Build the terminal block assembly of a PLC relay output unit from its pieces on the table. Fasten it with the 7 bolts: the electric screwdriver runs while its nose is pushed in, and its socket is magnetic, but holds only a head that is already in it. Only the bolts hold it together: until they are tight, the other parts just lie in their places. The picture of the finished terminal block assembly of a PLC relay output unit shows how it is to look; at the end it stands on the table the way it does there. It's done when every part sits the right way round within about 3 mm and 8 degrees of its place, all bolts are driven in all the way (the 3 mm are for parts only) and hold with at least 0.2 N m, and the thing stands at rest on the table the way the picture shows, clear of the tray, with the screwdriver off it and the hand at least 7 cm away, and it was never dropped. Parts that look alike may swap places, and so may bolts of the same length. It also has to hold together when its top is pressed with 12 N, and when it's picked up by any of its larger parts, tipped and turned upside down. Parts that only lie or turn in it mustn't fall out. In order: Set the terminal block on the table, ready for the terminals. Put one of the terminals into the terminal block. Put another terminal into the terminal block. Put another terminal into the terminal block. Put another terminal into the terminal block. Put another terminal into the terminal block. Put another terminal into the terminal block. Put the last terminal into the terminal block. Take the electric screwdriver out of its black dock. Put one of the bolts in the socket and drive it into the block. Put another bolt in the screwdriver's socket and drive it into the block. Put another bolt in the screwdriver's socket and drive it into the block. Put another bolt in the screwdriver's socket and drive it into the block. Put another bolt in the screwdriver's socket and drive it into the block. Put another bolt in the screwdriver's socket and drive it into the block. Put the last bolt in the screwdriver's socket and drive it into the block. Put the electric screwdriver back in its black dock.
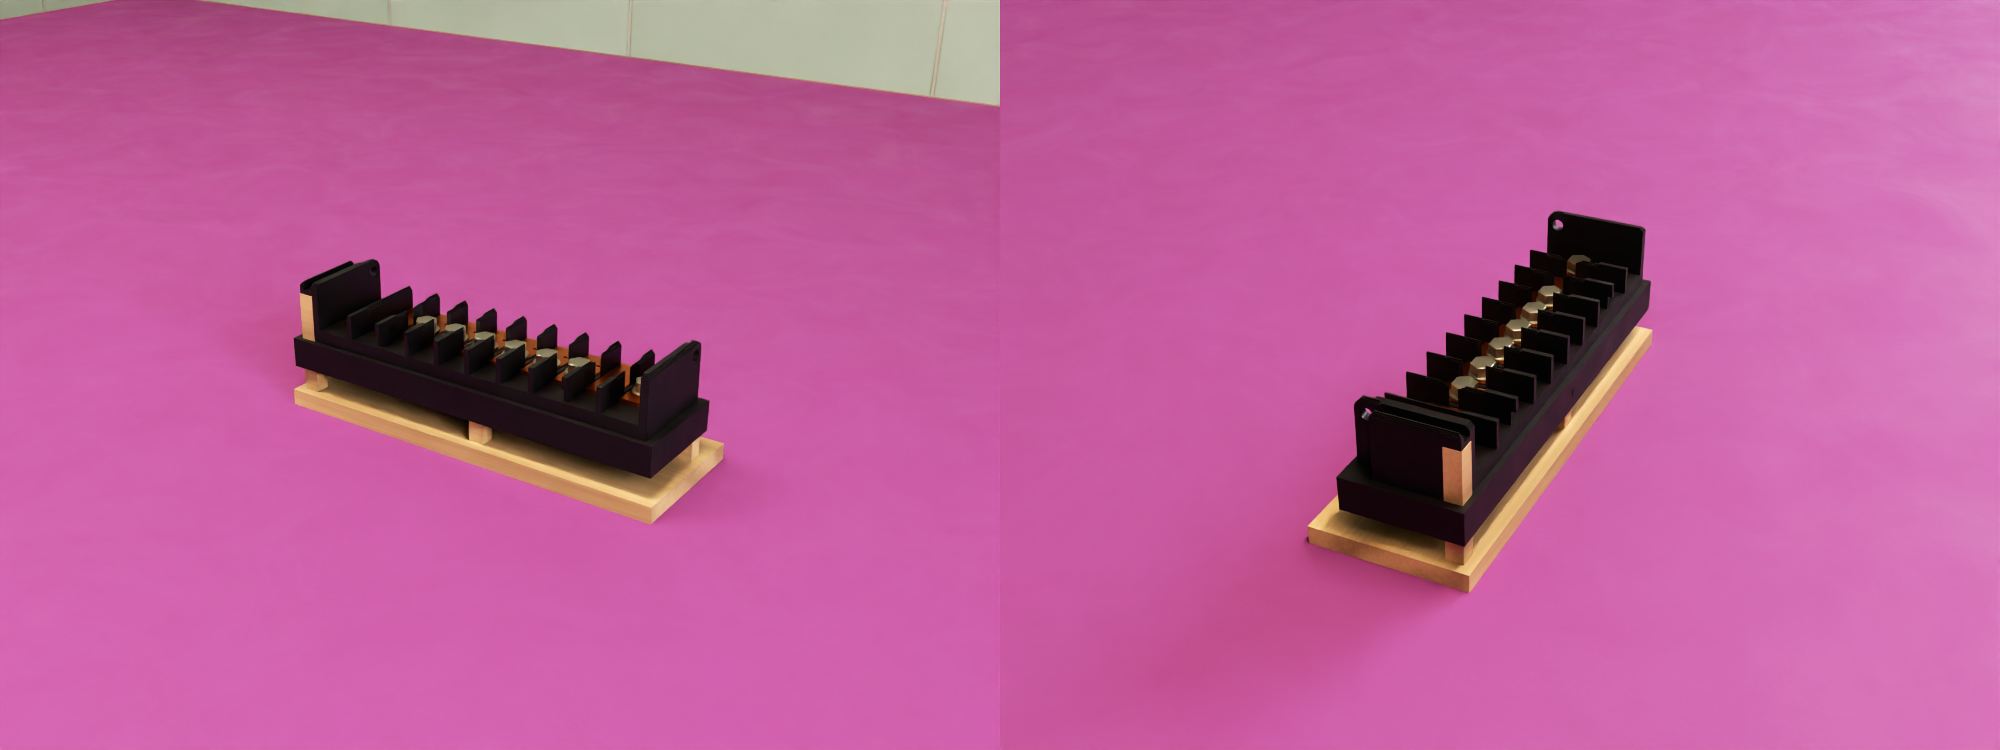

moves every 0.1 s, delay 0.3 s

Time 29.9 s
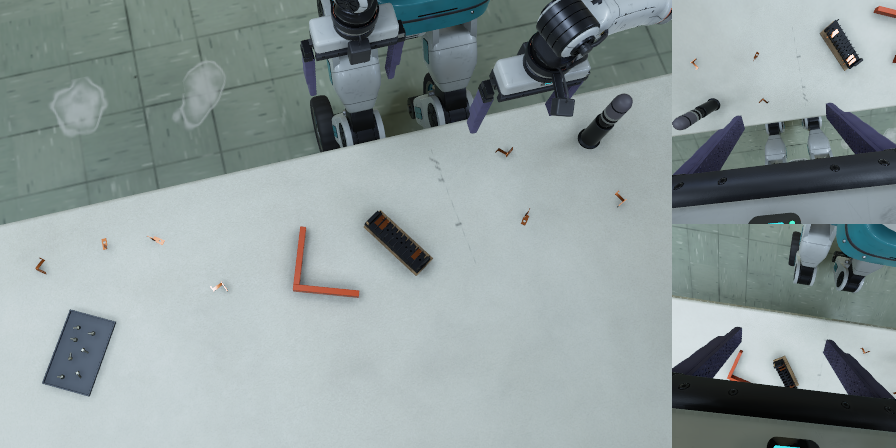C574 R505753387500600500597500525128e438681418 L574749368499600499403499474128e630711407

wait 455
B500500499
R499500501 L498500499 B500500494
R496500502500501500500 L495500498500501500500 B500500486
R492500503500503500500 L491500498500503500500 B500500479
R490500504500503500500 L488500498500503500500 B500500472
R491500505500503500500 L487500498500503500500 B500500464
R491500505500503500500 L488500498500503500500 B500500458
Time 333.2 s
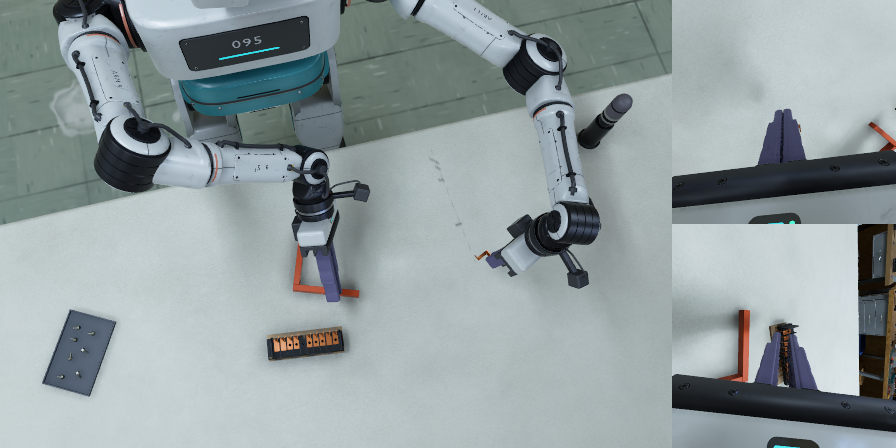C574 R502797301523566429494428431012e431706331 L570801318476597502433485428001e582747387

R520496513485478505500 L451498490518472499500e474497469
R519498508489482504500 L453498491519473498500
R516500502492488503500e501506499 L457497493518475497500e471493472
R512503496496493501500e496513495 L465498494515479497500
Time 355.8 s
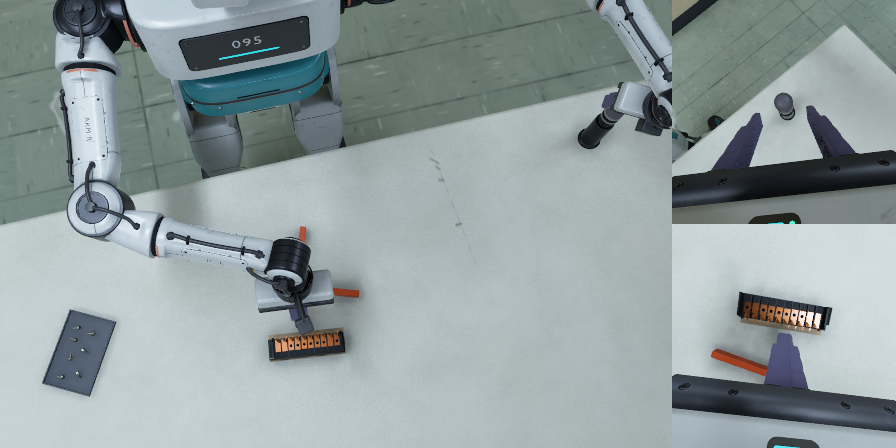C574 R484809289504598479401501486000e409740322 L633770383515589544596499470070e593715422

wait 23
R500501500
R500503499
R500507499501501500500
R501509498
R501508497
R501506497
R501504498
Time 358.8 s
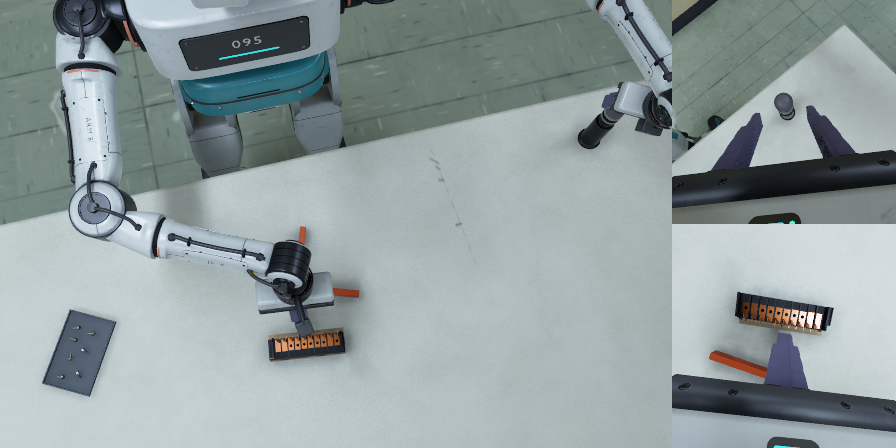C574 R484811289503598480401501487000e410742322 L633770383515589544596499470070e593715422

R501502498
R501501498
R501500498
R501500499
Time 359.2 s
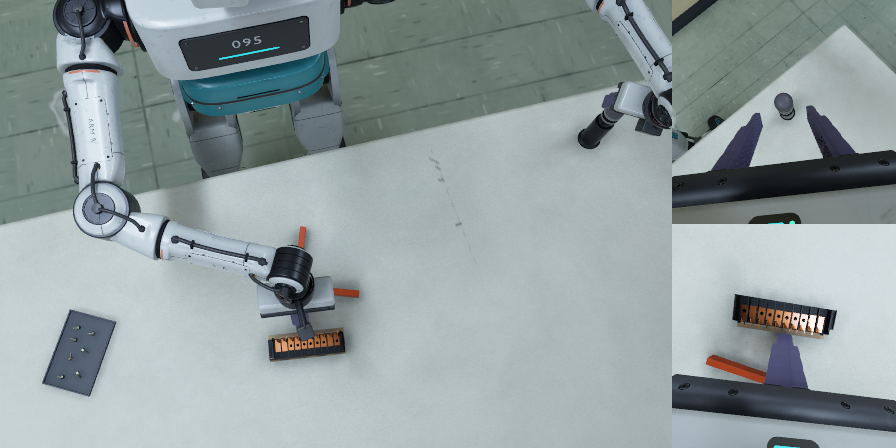C574 R485813287503598480401501487000e410743323 L633770383515589544596499470070e593715422

R502500499
hold
R501500499
R501500498
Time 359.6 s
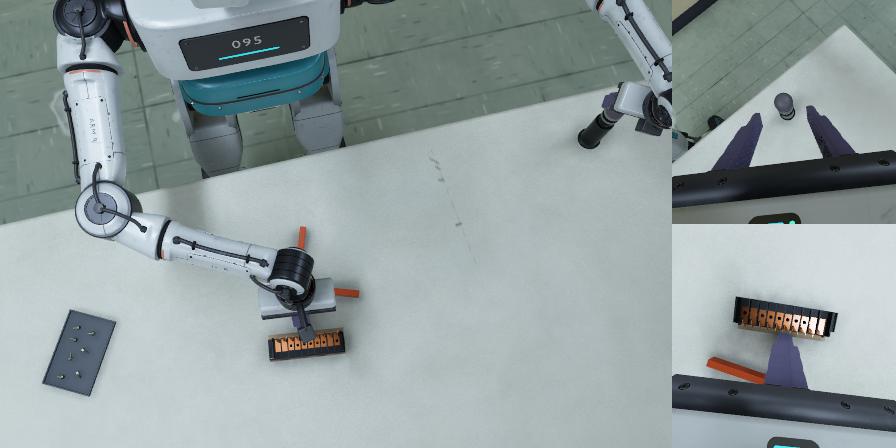C574 R485813287503598480401501487000e411743323 L633770383515589544596499470070e593715422

R501500498
R500500498
R500500498
R500500498
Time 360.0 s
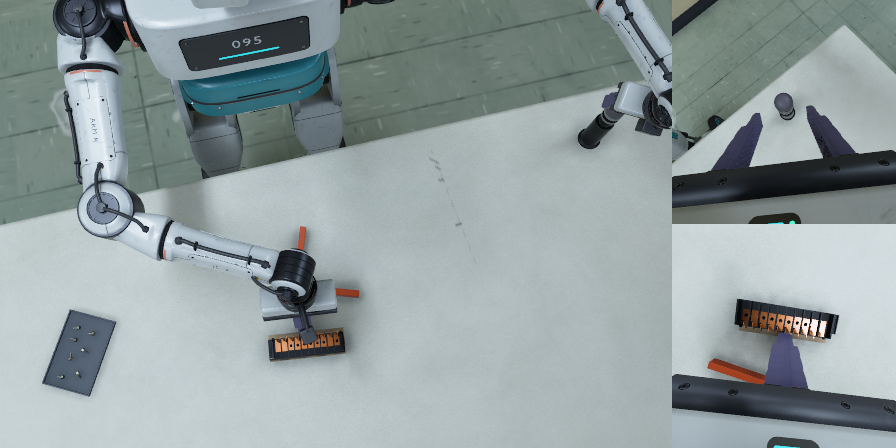C574 R486813286503598480401501487000e412743323 L633770383515589544596499470070e593715422

R500500498
hold
hold
hold
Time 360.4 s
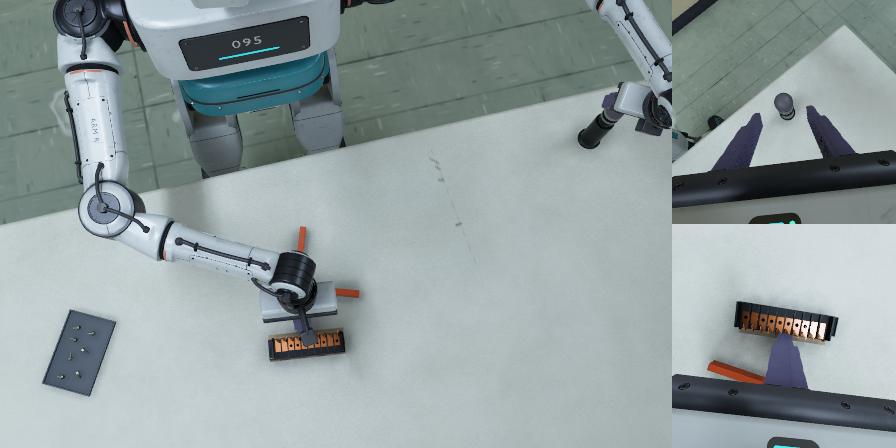C574 R486813285503598480401501487000e412743323 L633770383515589544596499470070e593715422

R500500500
R500499502
R500497504
R499494505
R499492506
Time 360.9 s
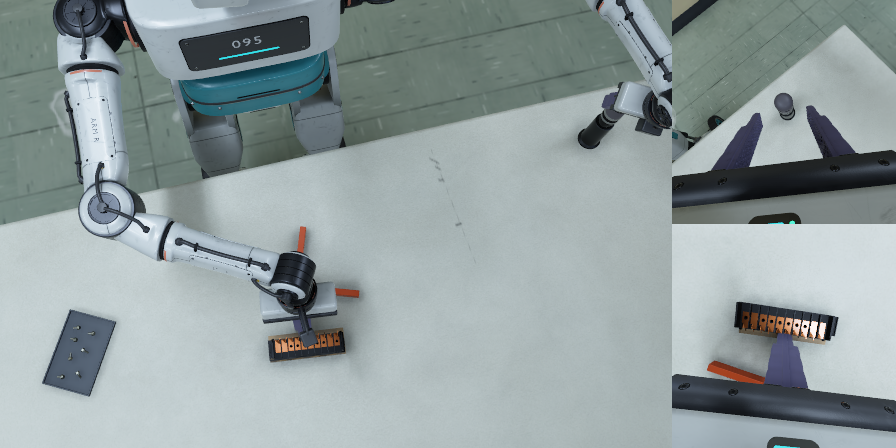C574 R486813286503598480401501487000e412743323 L633770383515589544596499470070e593715422

R499491506
R499492504
R499495502e500493499
R500498502
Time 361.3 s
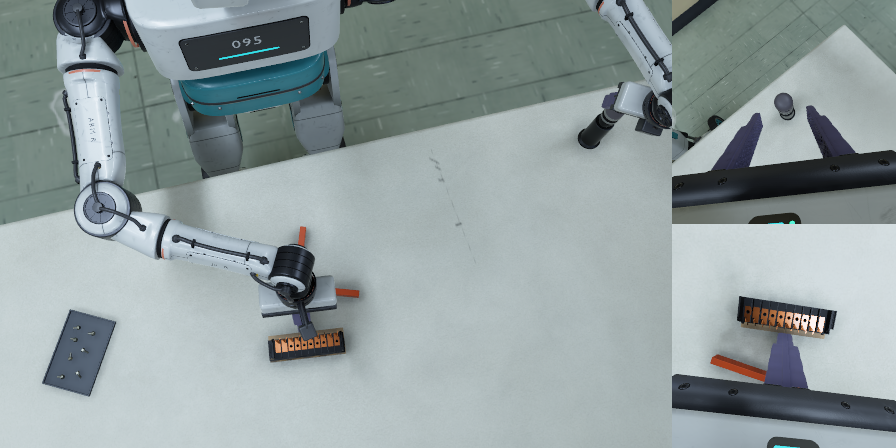C574 R485810288503598480401501487000e411741322 L633770383515589544596499471070e593715422

R501499501
hold
hold
hold
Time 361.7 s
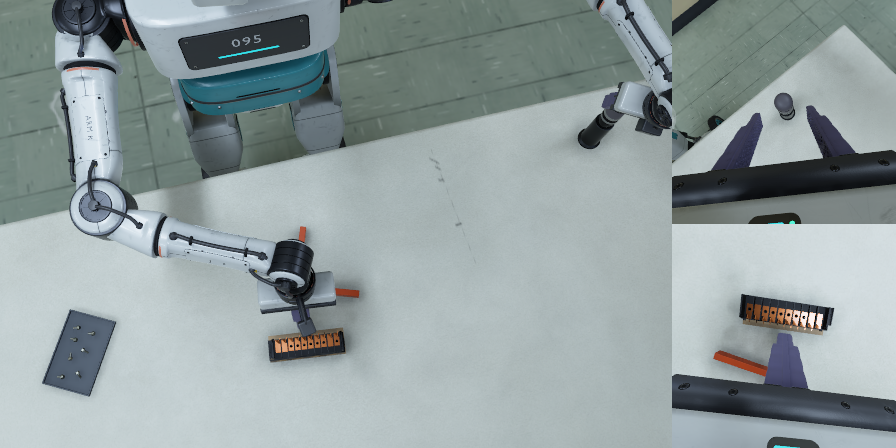C574 R485809289503598480401501487000e410740322 L633770383515589544596499471070e593715422

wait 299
L500501501500502500500
L500502502500505500500
L500504504500509500500
L501505505500512500500
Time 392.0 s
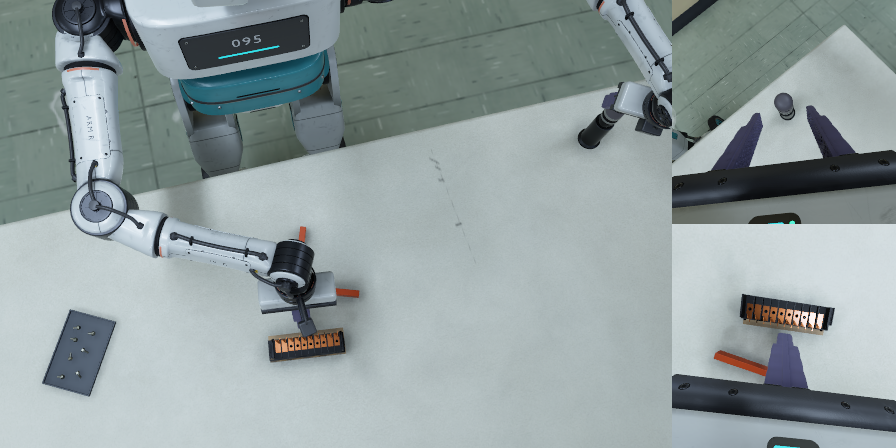C574 R485809289503598480401501487000e410739322 L633770383516589544595499468070e594715422

L501506505500515500500
L500506505500517500500
L500507505500517500500
L500508505500517500500
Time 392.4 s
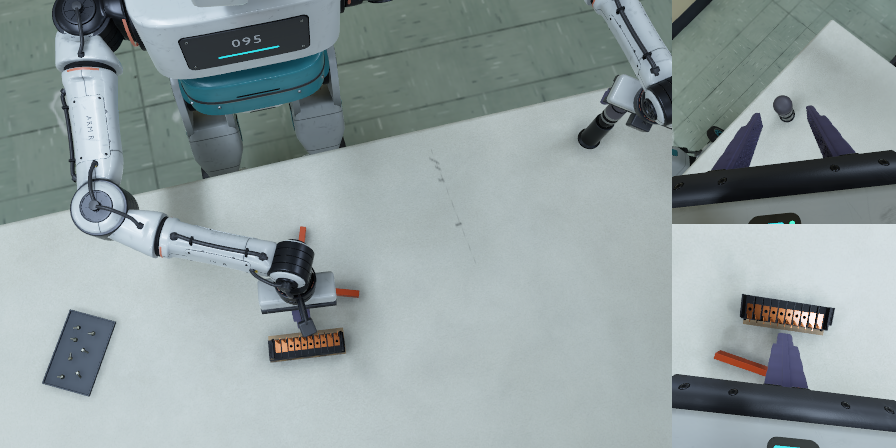C574 R485809289503598480401501487000e410739322 L633773386525588540586499450070e594719429

L501508505500518500500
L502507504500517500500
L502507504500517500500
L502507503500517500500
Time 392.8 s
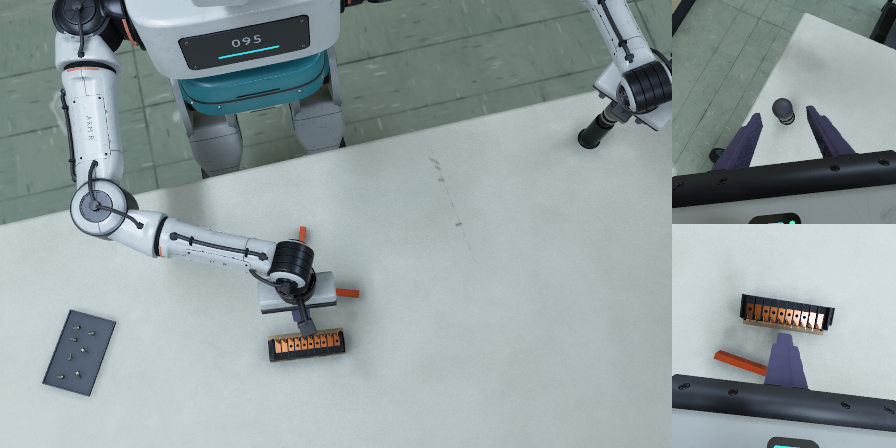C574 R485809289503598480401501487000e410739322 L634776388534588532572498430070e594727438

L502508503500517500500
L503508503500518501500
L504508502500518501500
L504507501500517500500
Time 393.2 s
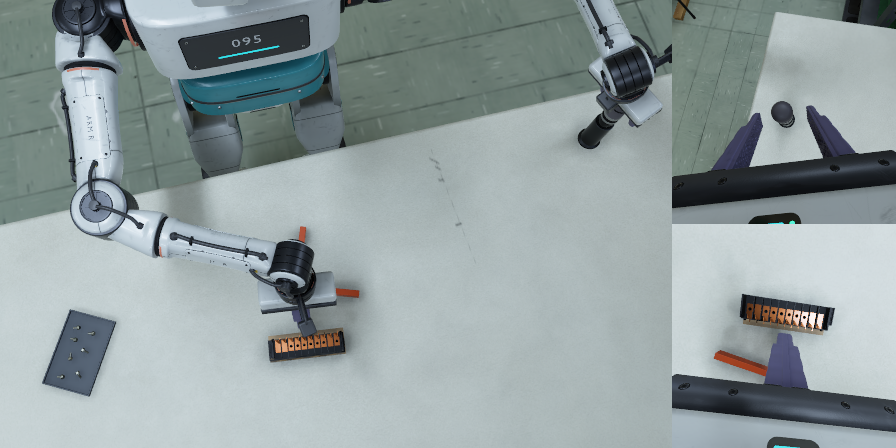C574 R485809289503598480401501487000e410739322 L635779390542589521548498412070e592734445

L503508501500515500500
L504508502500513500500
L504509502500509500500
L504508501500505500500
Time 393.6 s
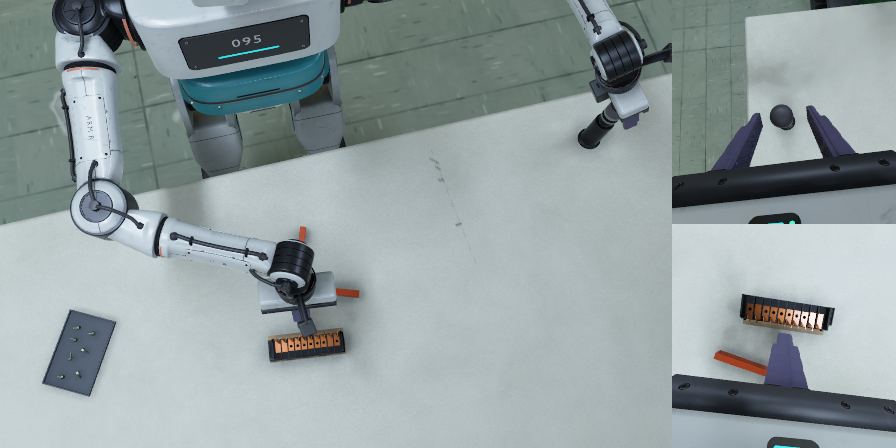C574 R485809289503598480401501487000e410739322 L636782390545589510526498404070e589740452

L504507501
L503505501500501500500
L501503500
hold
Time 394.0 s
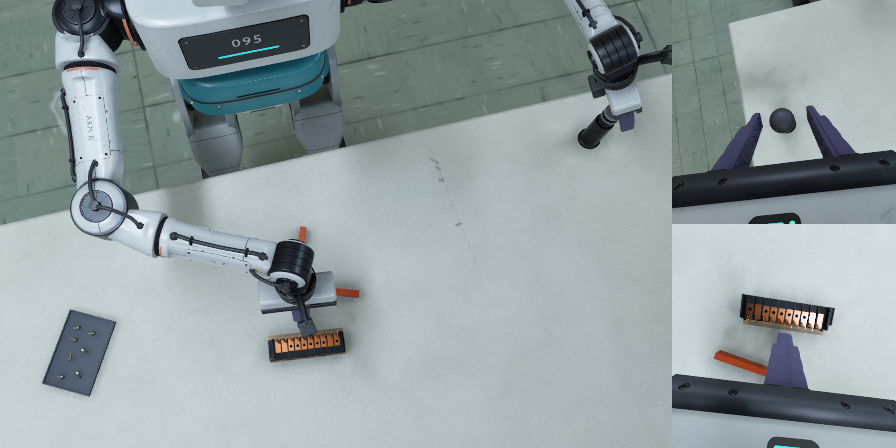C574 R485809289503598480401501487000e410739322 L639786391546589506517498401070e587743455

hold
L500500500500500500460
L500500500500500500460
L500500500500500500460
hold
L500500500500500500460
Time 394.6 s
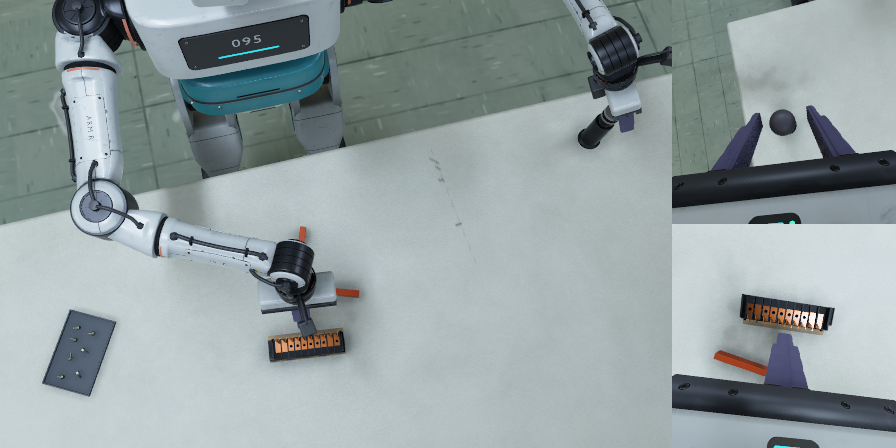C574 R485809289503598480401501487000e410739322 L639786391546589506516498401070e587743456

L500500500500500500460
L500500499500500500490
L500500499500500500490
L500500499500500500490
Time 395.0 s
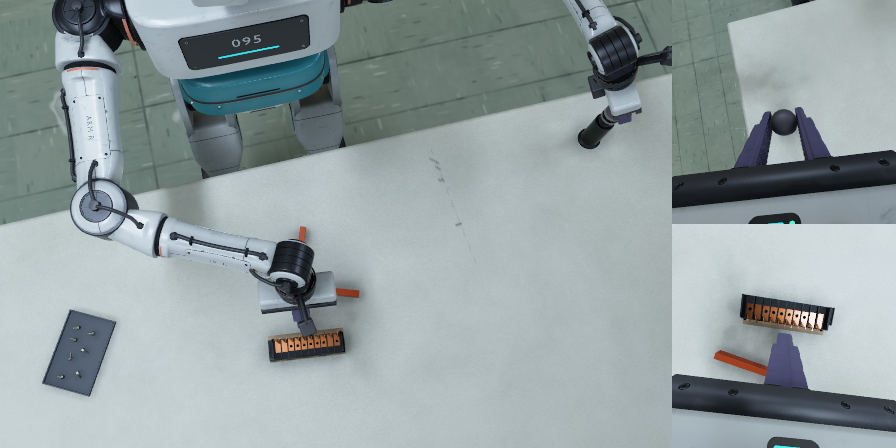C574 R485809289503598480401501487000e410739322 L639786391546589506516498401036e587743456

hold
hold
hold
hold
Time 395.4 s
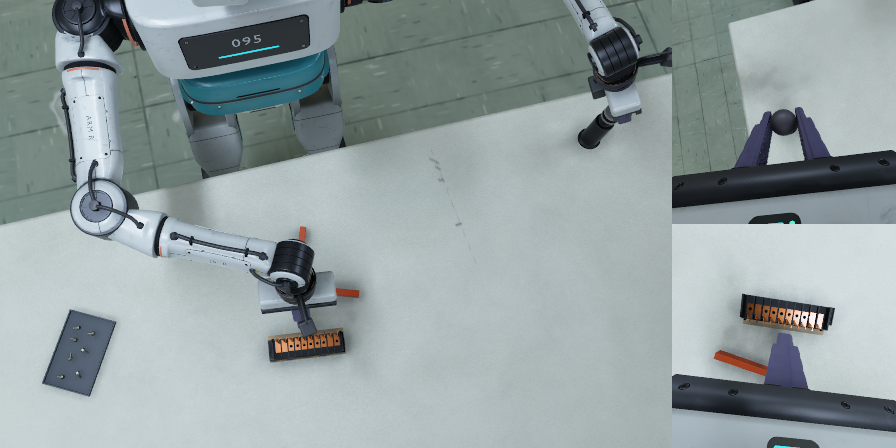C574 R485809289503598480401501487000e410739322 L639787391546589507516499401035e587742455

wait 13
R499500500 L500499499
R498497500500501500500 L500498499
R495494499501504500514 L500495499
R487491496501509499512 L500490498
R477490493502515497500 L499486498499500499500
R467491490503523496500 L499479499
R460494488504528496500 L500472500
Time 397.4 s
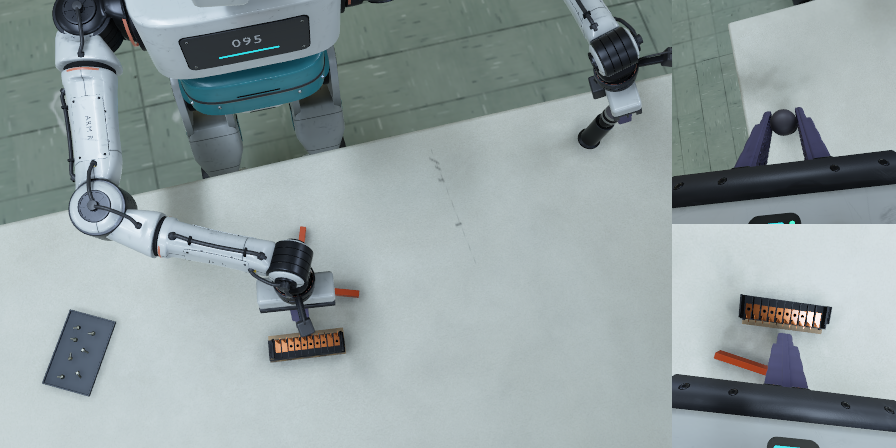C574 R482806288502598481400501494008e408739322 L639785391546589506516499401035e588742455

R457496487504531495500 L500468501
R454496486504532495500 L499466500
R454496486503532496500 L496468497500501500500
R455497486503532496500 L492472492500503500500
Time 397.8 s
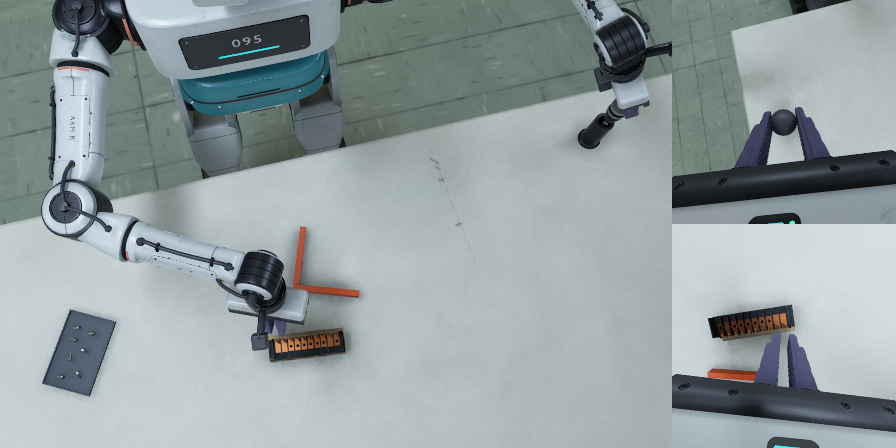C574 R468803283502599484404507528012e394739321 L639775391546589506516498401035e589740453

R454499487503532495500e468499507 L484481484500506500500
R453500488503533495500 L476488476500510501500
R453500488503533496500 L470494470500513501500
R453500489503533496500 L467499466500514502500
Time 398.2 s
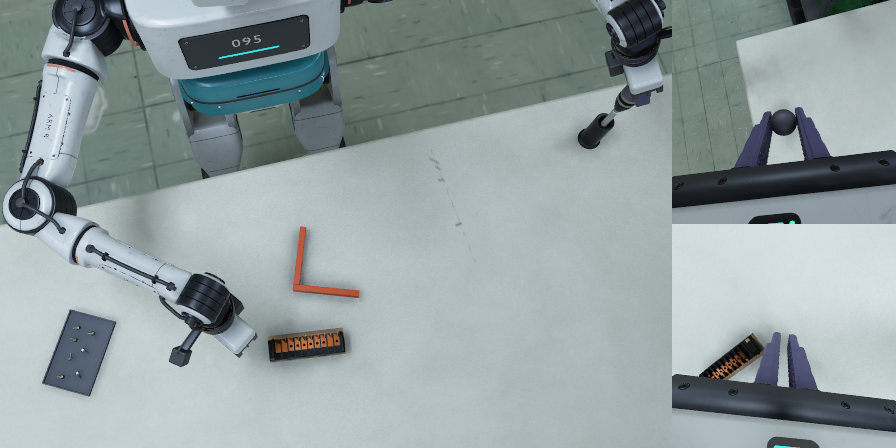C574 R448802277503599488431511571012e379740324 L636763388546589504513498401035e591735449

R453501489502533495500 L465502466500515502500
R454502489501532495500 L464502466499515501500
R454503489502532496500 L464501467499515501500
R454504489502533495500e478498512 L465501467500515502500
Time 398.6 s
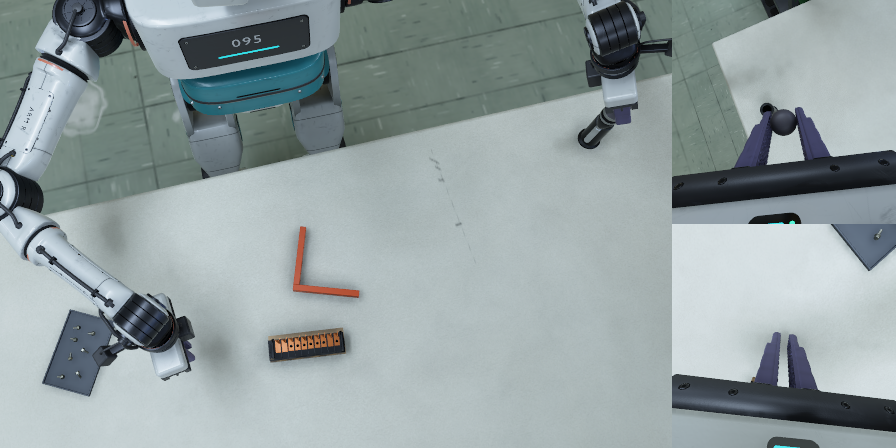C574 R426802271505599490476511596012e366740329 L623761375544590495493498400035e592730444

R454506489501533495500 L463500467500515502500
R453506488501533495500 L461500467500515501500
R454507489501532495500 L461500467499515501500
R456509490501531495500 L462500468499515501500e499482478
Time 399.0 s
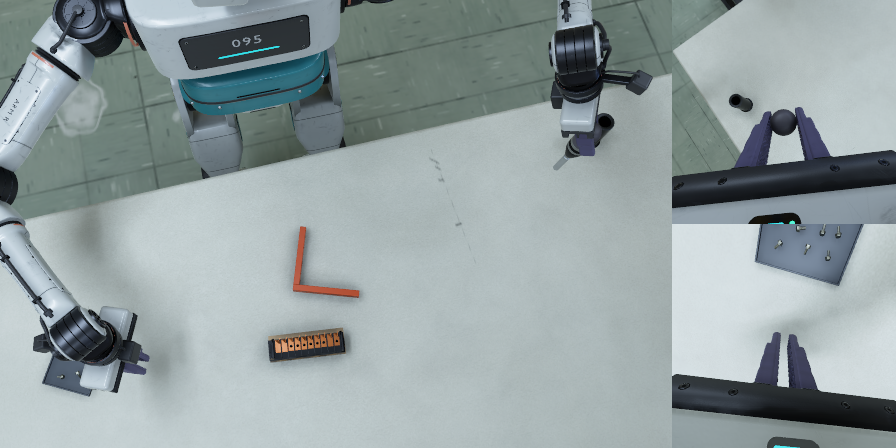C574 R403804266508599489533508594012e356741335 L605762358539591484468497405035e594725436

R463511492500526496500 L461500469499515501500
R471512493500521497500 L460500470499514501500
R482510496500513498500 L460501471500514501500
R490508498500506499500 L461501470500515501500
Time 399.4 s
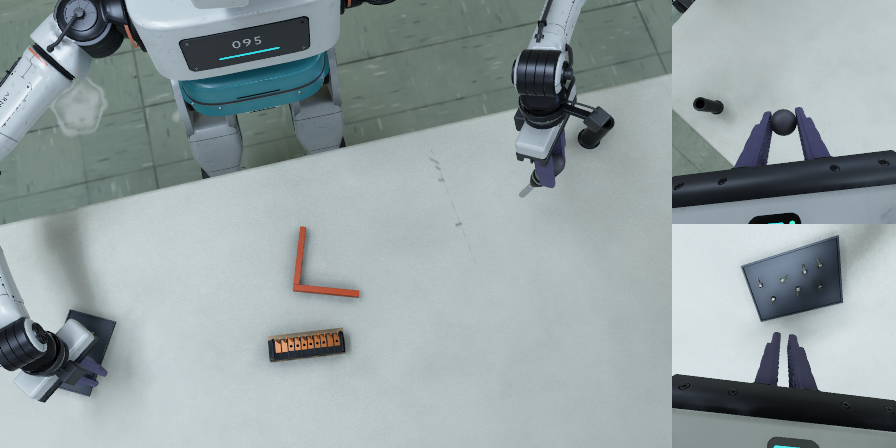C574 R384808261510599487572502569012e350742340 L588762343534591475447496415035e594717426

R496505499500503500500 L461501471499515501500e493484473
R499503500 L460500473499514500500
L459500473499514500500
L458501472500515500500
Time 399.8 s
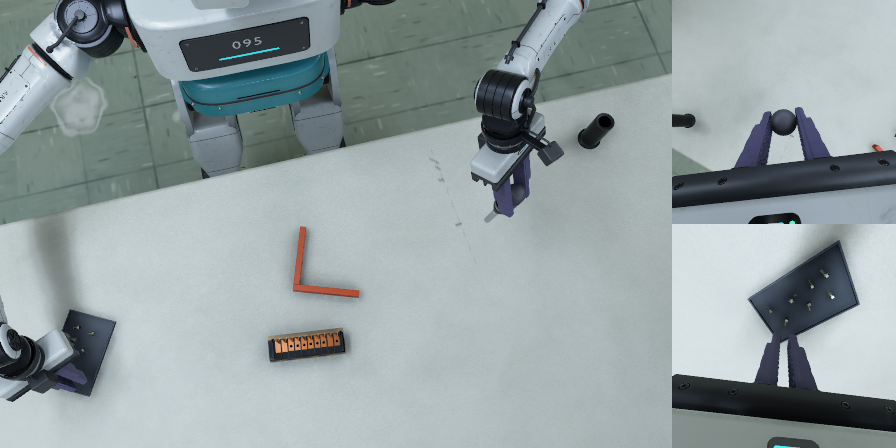C574 R378811260510598486581500559012e349743341 L572763332527591469431496427035e591710413

L460500473500514500500e486489471
L460499474499514500500
L458499474499514501500
L457500474499514501500e483493471
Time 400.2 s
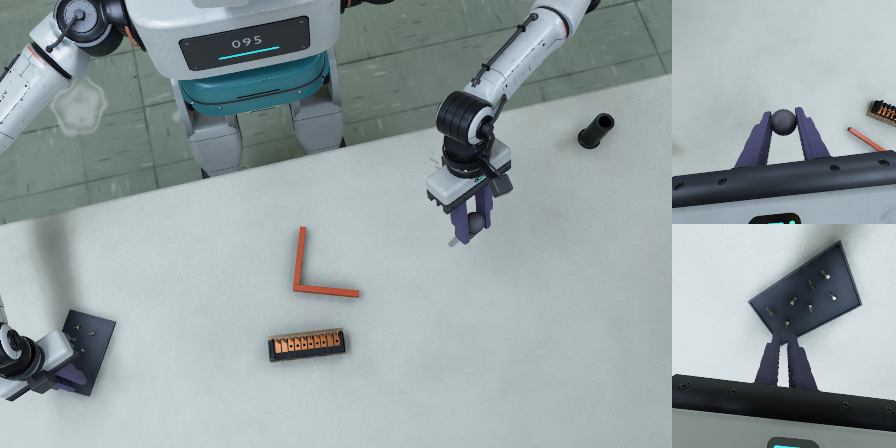C574 R378812260510598486581500559012e349743341 L552764318519591463416496446035e586705399

L457500476499514500500
L457500477499515500500
L457501478499515500500e479497475
L457501478498514500500
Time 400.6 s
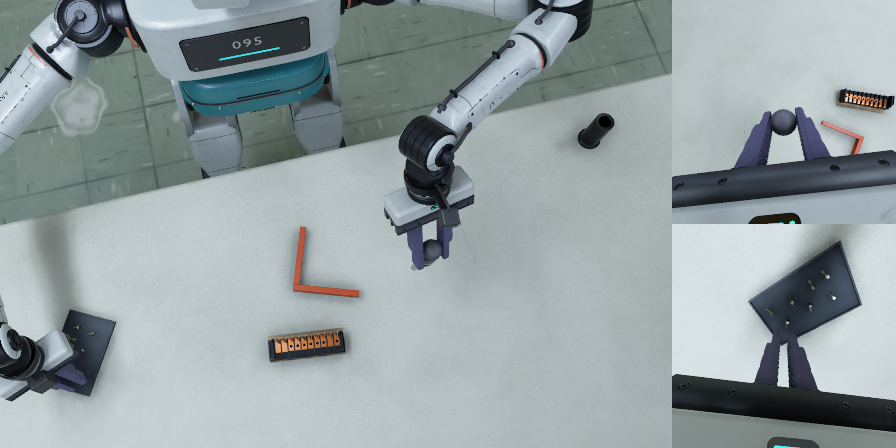C574 R378811260510598486581500559012e349743341 L533764306510591459406495466035e578702385

L457500477498514500500
L456500477499514500500
L455500478499514500500e472500476
L454499479498514499500
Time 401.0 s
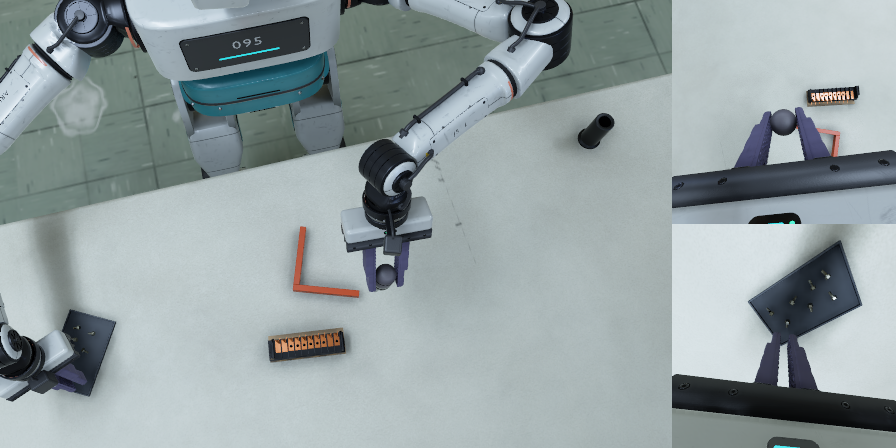C574 R378812260510598486581500559012e349743341 L514765296501590457401495488035e568702374

L453499480498514499500
L453499480499514500500
L454498481498514500500e468505482
L454498482498514500500
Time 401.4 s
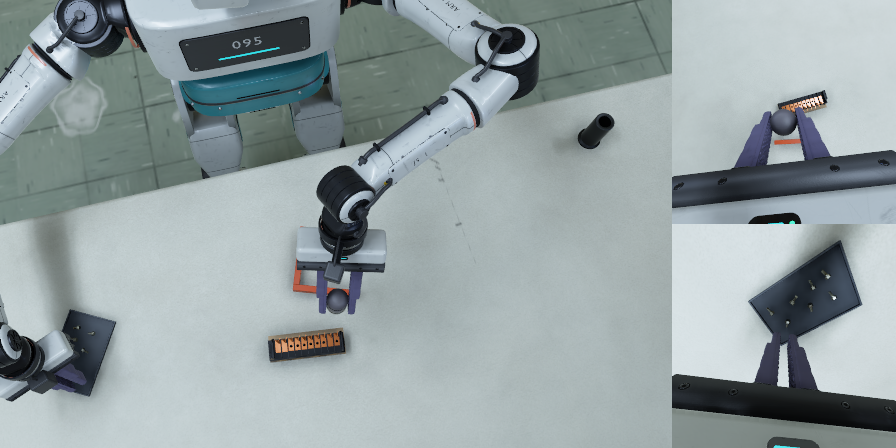C574 R378812260510598486581500559012e349743341 L496765287494590456400496507035e554703363

L455499483498514500500
L458501484498513500500e467507488
L467501487498511500500
L476500491499508500500
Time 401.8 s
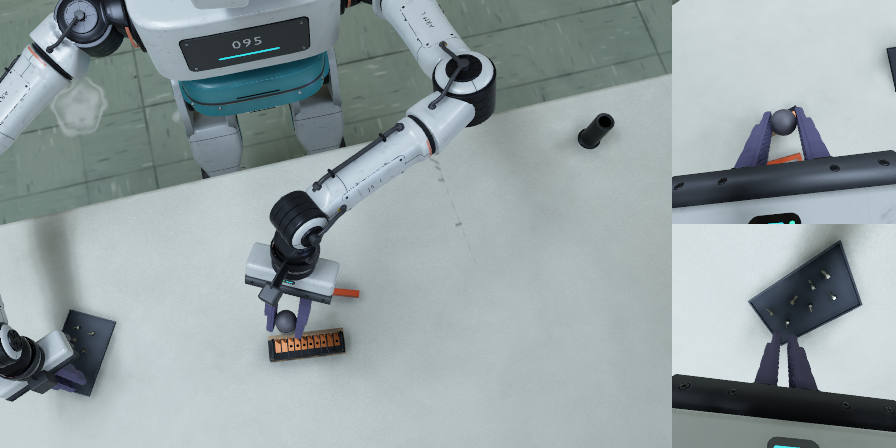C574 R378812260510598486581500559012e349743341 L473766277483589458405497531035e538707354

L488500494499504500500
L496499497
L499499499
hold
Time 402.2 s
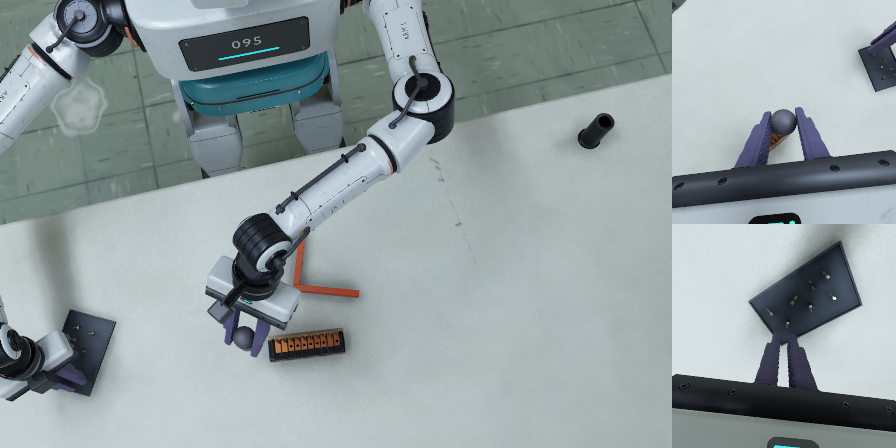C574 R378812260510598486581500559012e349743341 L462766273479589459409498542035e529709351

hold
hold
hold
hold
